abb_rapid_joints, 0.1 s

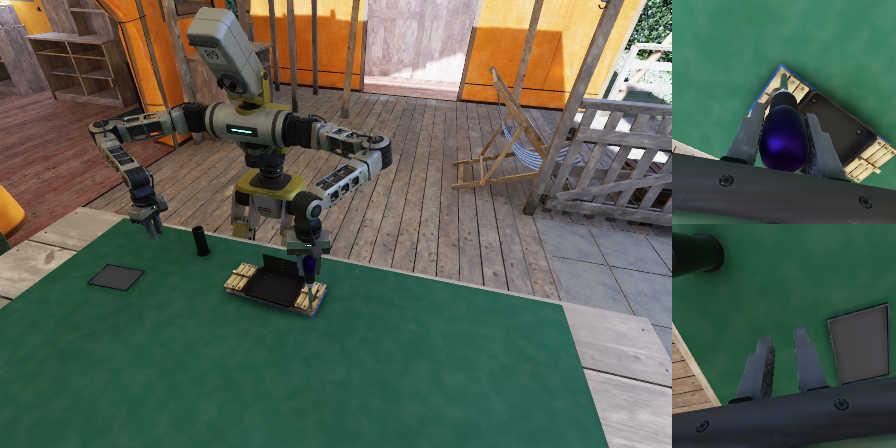R joints 85 51 -97 113 -97 81 -29, 401 -200 132, 0 0 -100, 100 2 0, 20. L joints 103 64 -111 93 -85 81 48, 458 371 187, 1 0 -100, 36 -93 0, 35. Torso joints 417. Base. Camera 1111 638 852, -78 -23 -59, -30 95 2
T_ROB_R: MoveAbsJ [84.9,51.2,-97.5,112.5,-97.3,80.8,-29.1], vmax, fine, tool0;
T_ROB_R: g_MoveTo 19.7;
T_ROB_L: MoveAbsJ [103.4,64.3,-110.7,92.7,-85.0,80.8,47.9], vmax, fine, tool0;
T_ROB_L: g_MoveTo 34.6;
Set_torso [416.9];
Set_base [0.0,0.0,0.0];

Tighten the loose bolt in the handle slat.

T_ROB_R: MoveAbsJ [84.9,51.2,-97.4,112.5,-97.3,80.9,-29.1], vmax, fine, tool0;
T_ROB_L: MoveAbsJ [103.2,64.2,-110.8,92.7,-85.1,80.6,47.8], vmax, fine, tool0;
T_ROB_L: g_MoveTo 0.0;
Set_base [-0.2,0.0,0.0];
